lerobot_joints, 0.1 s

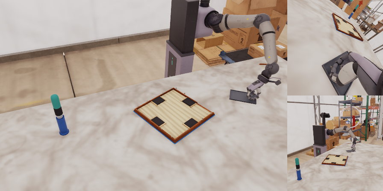R joints 129 53 -70 78 0 -45 125, 33 -656 10, 1 -25 -97, -95 30 -9, 0, tips 15 34 90, 16 44 91, 6 38 53, -8 36 47. Torso joints 664. Base. Camera -943 -1497 914, 27 74 -61, 94 -35 0
{"j1.pos": 129.0, "j2.pos": 53.2, "j3.pos": -70.2, "j4.pos": 78.2, "j5.pos": -0.4, "j6.pos": -45.1, "j7.pos": 124.7, "grip.pos": 0, "thumb_x.pos": 14.8, "thumb_y.pos": 33.8, "thumb_z.pos": 90.2, "index_x.pos": 15.8, "index_y.pos": 44.4, "index_z.pos": 91.2, "middle_x.pos": 5.7, "middle_y.pos": 37.9, "middle_z.pos": 52.6, "ring_x.pos": -8.5, "ring_y.pos": 36.3, "ring_z.pos": 47.4, "t1.pos": 663.8, "forward.pos": 0.0, "left.pos": 0.0, "turn_left.pos": 0.0}

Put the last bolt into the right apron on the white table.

{"j1.pos": 129.3, "j2.pos": 52.8, "j3.pos": -70.5, "j4.pos": 78.7, "j5.pos": -0.3, "j6.pos": -45.0, "j7.pos": 124.7, "grip.pos": 0, "thumb_x.pos": 15.8, "thumb_y.pos": 38.8, "thumb_z.pos": 88.2, "index_x.pos": 16.8, "index_y.pos": 40.3, "index_z.pos": 88.2, "middle_x.pos": 5.7, "middle_y.pos": 38.0, "middle_z.pos": 52.5, "ring_x.pos": -8.5, "ring_y.pos": 36.4, "ring_z.pos": 47.3, "t1.pos": 663.9, "forward.pos": -0.1, "left.pos": 0.0, "turn_left.pos": 0.0}
